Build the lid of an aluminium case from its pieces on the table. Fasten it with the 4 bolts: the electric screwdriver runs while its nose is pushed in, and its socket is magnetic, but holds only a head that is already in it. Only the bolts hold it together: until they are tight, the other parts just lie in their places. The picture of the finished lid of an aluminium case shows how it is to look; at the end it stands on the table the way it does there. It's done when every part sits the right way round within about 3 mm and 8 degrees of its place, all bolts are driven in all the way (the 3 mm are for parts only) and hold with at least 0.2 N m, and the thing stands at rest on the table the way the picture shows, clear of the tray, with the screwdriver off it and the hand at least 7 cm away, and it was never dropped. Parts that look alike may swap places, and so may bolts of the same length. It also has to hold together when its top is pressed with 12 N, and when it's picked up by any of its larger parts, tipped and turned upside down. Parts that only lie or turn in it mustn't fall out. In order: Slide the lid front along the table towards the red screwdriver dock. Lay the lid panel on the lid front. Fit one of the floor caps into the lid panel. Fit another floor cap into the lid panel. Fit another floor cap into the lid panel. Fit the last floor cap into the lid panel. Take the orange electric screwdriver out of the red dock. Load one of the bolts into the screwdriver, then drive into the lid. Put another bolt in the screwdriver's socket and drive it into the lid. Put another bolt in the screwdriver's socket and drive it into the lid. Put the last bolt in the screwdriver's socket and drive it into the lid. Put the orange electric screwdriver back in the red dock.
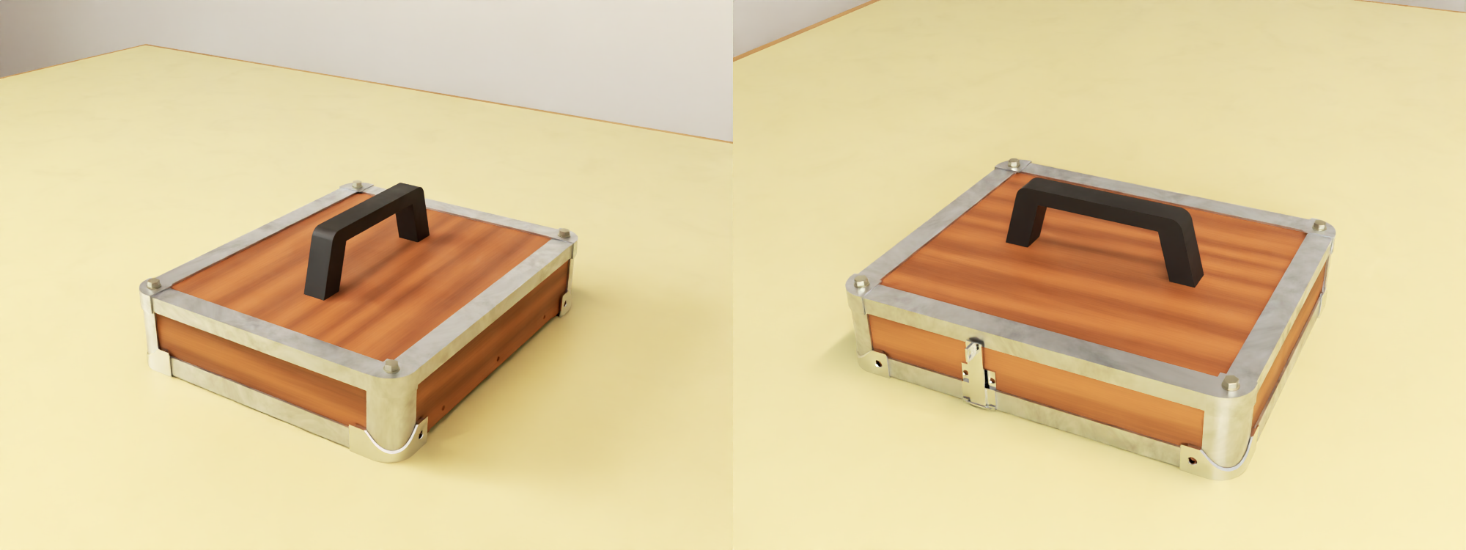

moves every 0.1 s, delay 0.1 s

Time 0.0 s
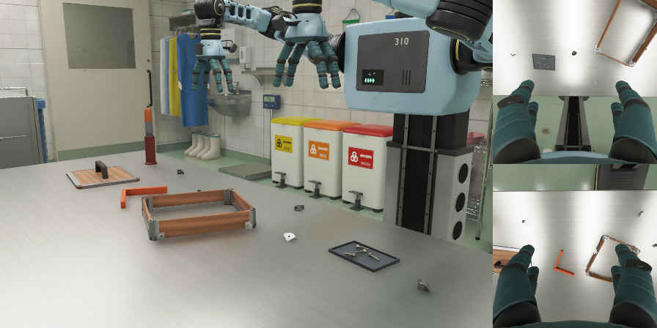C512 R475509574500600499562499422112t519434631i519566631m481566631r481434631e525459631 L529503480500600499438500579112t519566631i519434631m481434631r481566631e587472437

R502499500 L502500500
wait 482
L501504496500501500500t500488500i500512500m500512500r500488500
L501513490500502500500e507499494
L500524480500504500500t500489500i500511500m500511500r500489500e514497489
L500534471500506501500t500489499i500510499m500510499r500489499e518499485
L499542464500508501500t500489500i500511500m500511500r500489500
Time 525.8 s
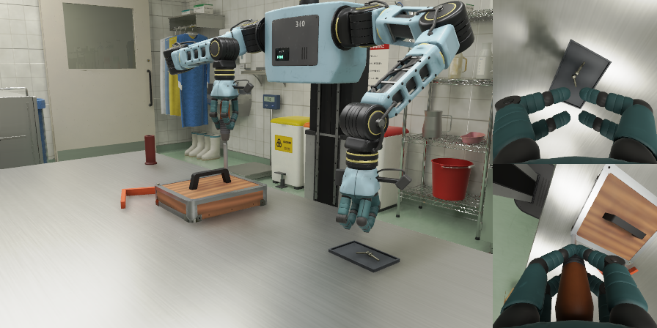C512 R483537573498600499457498410000t520497629i519506630m481505630r481495629e442488638 L553576452501600499450500413010t519513609i519487609m481487609r481513609e604477489

hold
R500503502
hold
R500503502
hold
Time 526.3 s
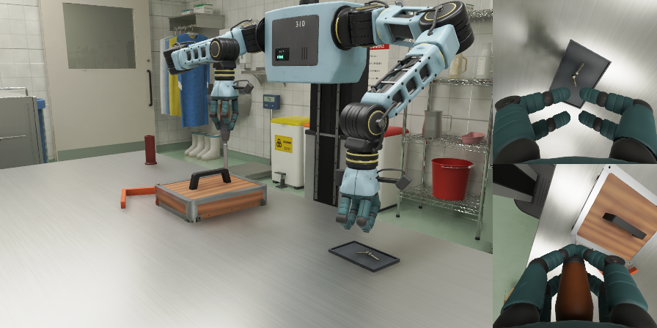C512 R483538573498600499457498410000t520497629i519506630m481505630r481495629e442488638 L553576452500600499450500413010t519513609i519487609m481487609r481513609e604477489

hold
hold
R500504502
hold
hold
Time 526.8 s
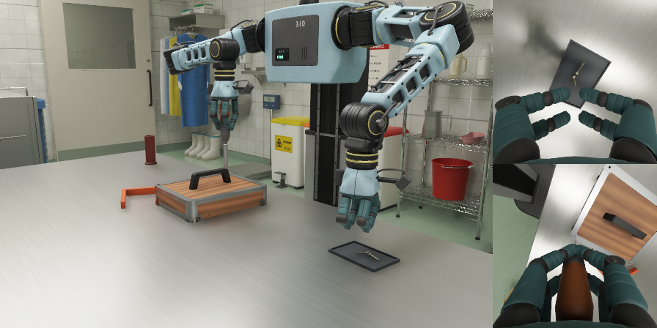C512 R483538573498600499457498410000t520497629i519506630m481505630r481495629e442488638 L553576452500600499450500413010t519513609i519487609m481487609r481513609e604477489

hold
hold
hold
hold
R500504501
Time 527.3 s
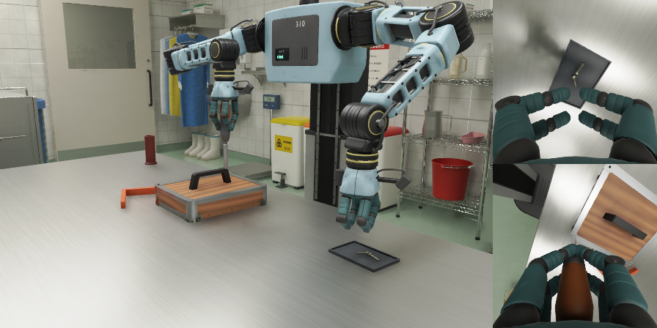C512 R483538573498600499457498410000t520497629i519506630m481505630r481495629e442488638 L553576452500600499450500413010t519513609i519487609m481487609r481513609e604477489

hold
hold
hold
hold
hold
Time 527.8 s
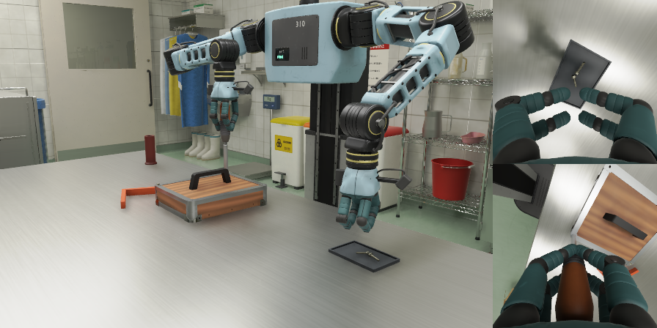C512 R483538573498600499457498410000t520497629i519506630m481505630r481495629e442489638 L553576452500600499450500413010t519513609i519487609m481487609r481513609e604477489

R501503502
hold
hold
R500504502
hold
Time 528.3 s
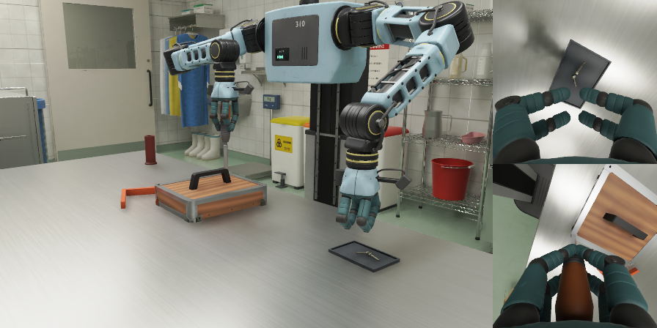C512 R483539573498600499457498410000t520497629i519506630m481505630r481495629e442489638 L553576452500600499450500413010t519513609i519487609m481487609r481513609e604477489

hold
hold
hold
hold
hold
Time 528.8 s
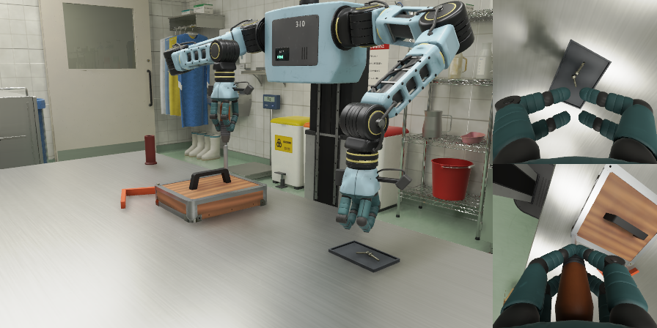C512 R483539573498600499457498410000t520497629i519506630m481505630r481495629e442489638 L553576452500600499450500413010t519513609i519487609m481487609r481513609e604477489

hold
R500504502
hold
hold
hold
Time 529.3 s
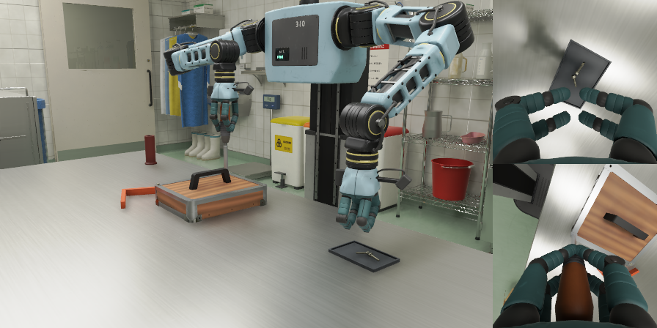C512 R483539573498600499457498410000t520497629i519506630m481505630r481495629e442489638 L553576452500600499450500413010t519513609i519487609m481487609r481513609e604477489

hold
hold
hold
R500503502500501500500
hold
